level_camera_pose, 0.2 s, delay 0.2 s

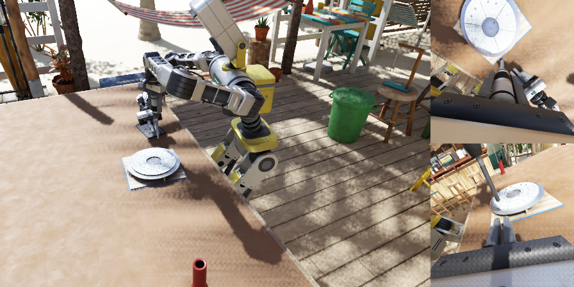R -250 798 1289, 38 27 -89, -93 15 -35, 7. L -226 649 1223, 0 100 0, -81 0 59, 33. Base. Camera 873, 2 55 83, 100 -4 0
R438700572538527411407515465007 L444662556500600500419500559033 B500500500

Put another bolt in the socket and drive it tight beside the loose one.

R433702589528566430408540501009 L451664541500600500419500558023
